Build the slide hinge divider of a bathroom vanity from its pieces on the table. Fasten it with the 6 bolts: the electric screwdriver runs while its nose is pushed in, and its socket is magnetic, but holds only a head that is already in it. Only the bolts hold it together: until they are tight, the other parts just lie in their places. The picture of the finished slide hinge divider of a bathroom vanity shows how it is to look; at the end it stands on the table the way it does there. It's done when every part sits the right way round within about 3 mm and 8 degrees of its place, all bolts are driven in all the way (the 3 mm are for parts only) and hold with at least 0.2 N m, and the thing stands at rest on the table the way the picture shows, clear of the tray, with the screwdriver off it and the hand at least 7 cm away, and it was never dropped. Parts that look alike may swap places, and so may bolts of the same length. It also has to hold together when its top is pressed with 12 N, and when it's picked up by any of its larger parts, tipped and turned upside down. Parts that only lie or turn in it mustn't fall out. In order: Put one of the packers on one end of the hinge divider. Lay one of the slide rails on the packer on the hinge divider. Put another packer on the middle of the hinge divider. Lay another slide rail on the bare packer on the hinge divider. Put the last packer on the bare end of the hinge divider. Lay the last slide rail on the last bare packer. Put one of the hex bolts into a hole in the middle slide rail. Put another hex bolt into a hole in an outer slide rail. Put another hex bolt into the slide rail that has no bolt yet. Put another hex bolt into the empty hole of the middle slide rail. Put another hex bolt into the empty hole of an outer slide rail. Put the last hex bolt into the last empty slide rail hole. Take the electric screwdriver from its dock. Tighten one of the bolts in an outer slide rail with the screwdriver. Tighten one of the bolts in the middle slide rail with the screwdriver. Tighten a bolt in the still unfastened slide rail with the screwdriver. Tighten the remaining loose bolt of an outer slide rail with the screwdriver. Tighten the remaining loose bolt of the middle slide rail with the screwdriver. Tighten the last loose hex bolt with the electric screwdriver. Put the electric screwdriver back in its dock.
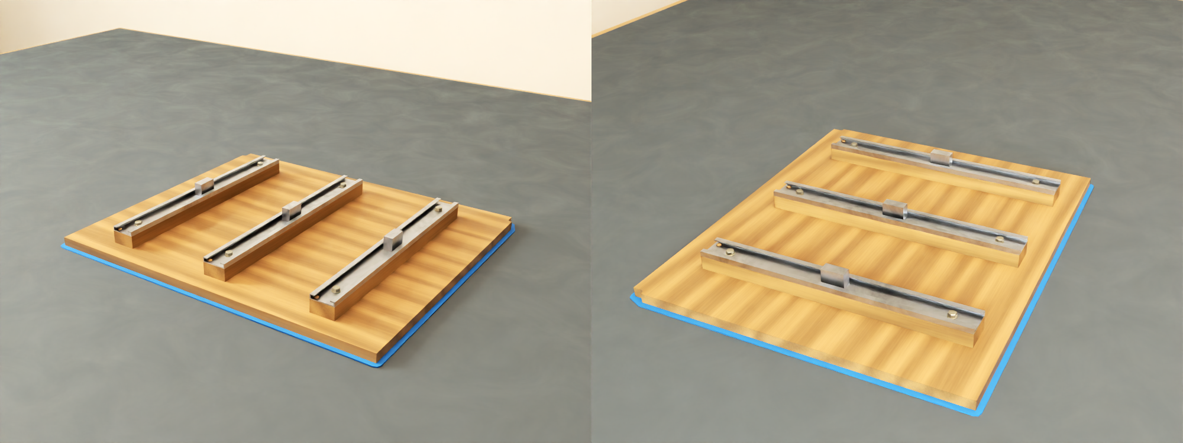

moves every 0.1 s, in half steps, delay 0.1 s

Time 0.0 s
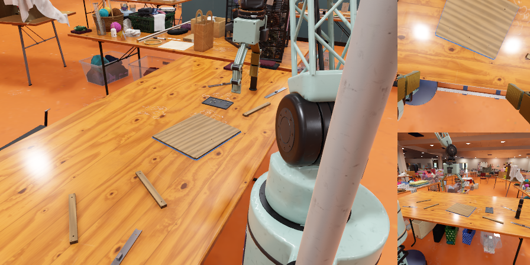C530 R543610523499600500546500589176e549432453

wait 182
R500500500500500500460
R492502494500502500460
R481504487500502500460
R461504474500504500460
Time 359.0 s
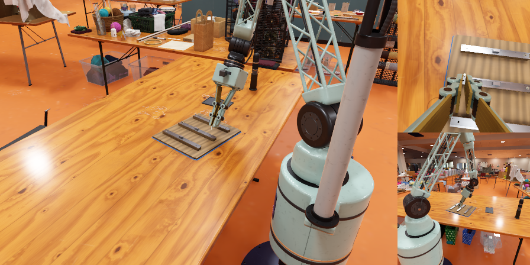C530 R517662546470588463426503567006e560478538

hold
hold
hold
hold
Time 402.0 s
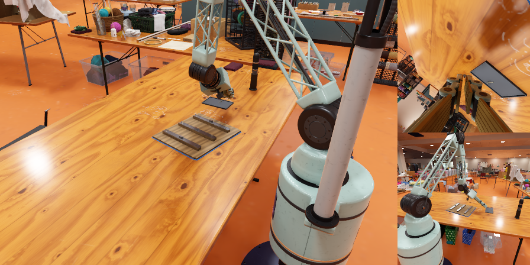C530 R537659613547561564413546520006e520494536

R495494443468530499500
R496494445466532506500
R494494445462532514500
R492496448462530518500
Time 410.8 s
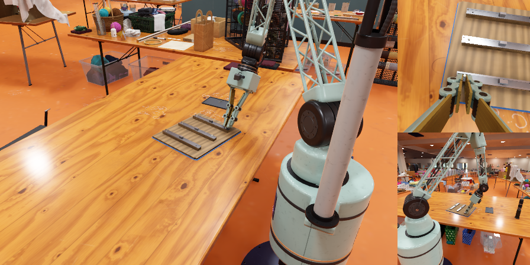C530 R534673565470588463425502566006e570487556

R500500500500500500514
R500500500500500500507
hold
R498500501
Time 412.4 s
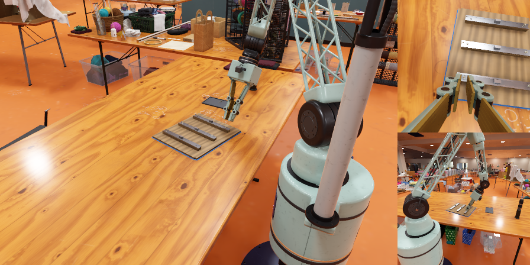C530 R535664566470588464425501566013e573481548

hold
hold
hold
hold
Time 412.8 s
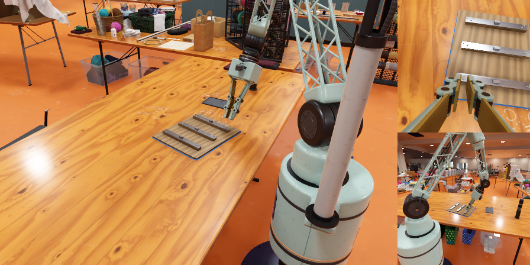C530 R535663566470588463425502566013e573481548

hold
hold
hold
hold
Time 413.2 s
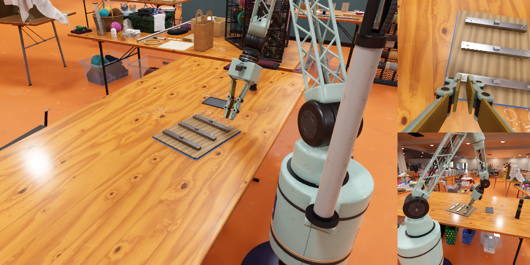C530 R535663566470588463425502566013e573481548

hold
hold
hold
hold
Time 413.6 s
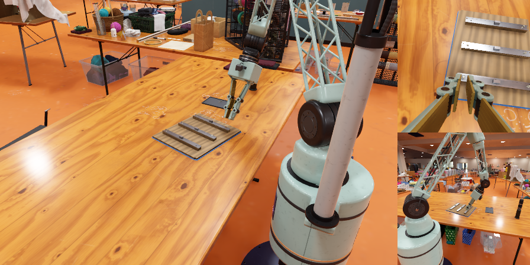C530 R535663566470588463425502566013e573481548

hold
hold
hold
hold
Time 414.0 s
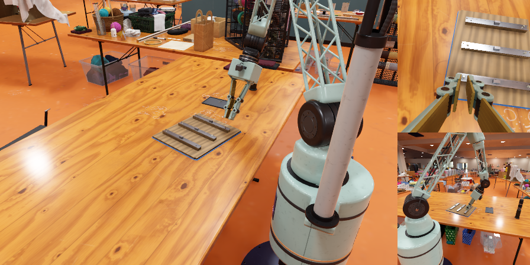C530 R535663566470588463425502566013e573481548

hold
hold
hold
hold
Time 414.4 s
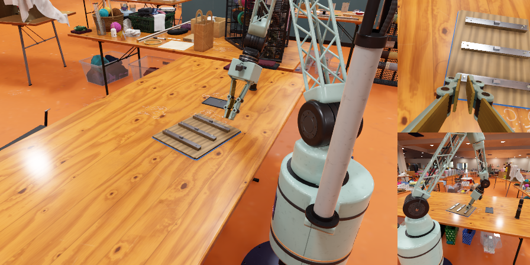C530 R535663566470588463425502566013e573481548

hold
hold
hold
hold
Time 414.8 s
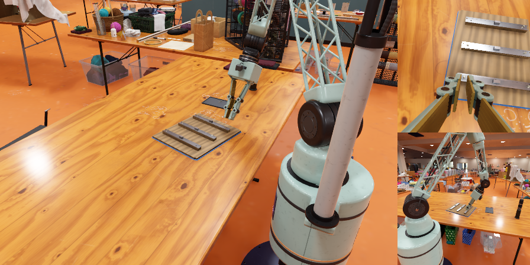C530 R535663566470588463425502566013e573481548

hold
hold
hold
hold
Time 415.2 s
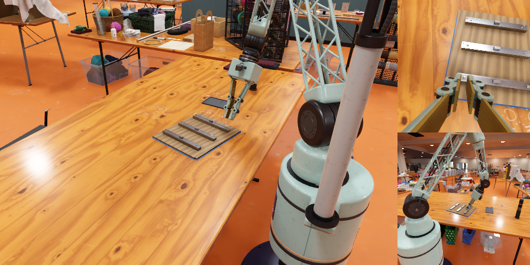C530 R535663566470588463425502566013e573481548

hold
hold
hold
hold
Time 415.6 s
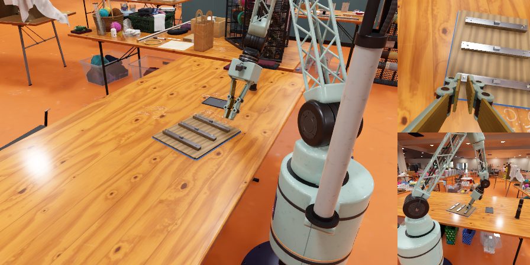C530 R535663566470588463425502566013e573481548

hold
hold
hold
hold
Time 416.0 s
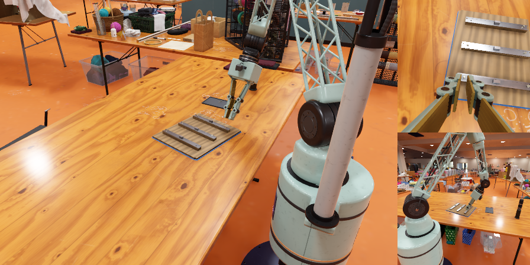C530 R535663566470588463425502566013e573481548

hold
hold
hold
hold
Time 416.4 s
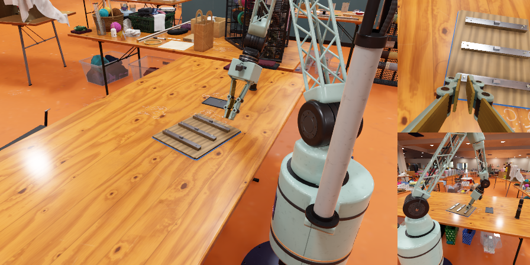C530 R535663566470588463425502566013e573481548

hold
hold
hold
hold
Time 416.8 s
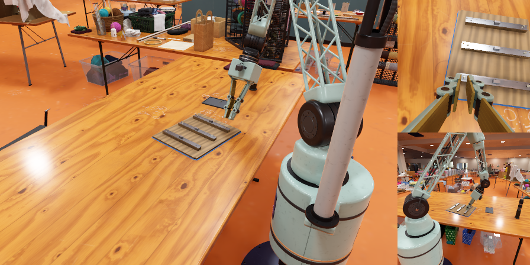C530 R535663566470588463425502566013e573481548

hold
hold
hold
hold
